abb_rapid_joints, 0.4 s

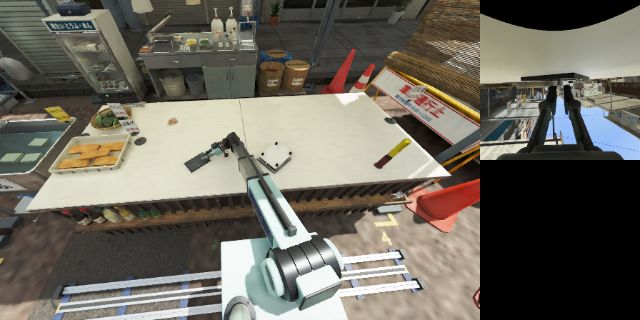R joints -11 72 138 140 64 -81 75, 704 337 34, -16 88 -45, -98 -18 0, 12. Torso joints 630. Base. Head -5 52. Camera 29 163 852, 61 -6 -79, -9 -100 0
MoveAbsJ [-11.3,72.4,138.0,139.6,64.5,-81.1,74.7], vmax, fine, tool0;
g_MoveTo 11.8;
Set_torso [630.0];
Set_base [0.0,0.0,0.0];
Set_head [-5.4,52.5];

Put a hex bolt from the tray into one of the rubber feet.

MoveAbsJ [-11.3,71.2,134.3,135.8,65.6,-77.5,75.0], vmax, fine, tool0;
Set_base [0.0,0.2,0.0];
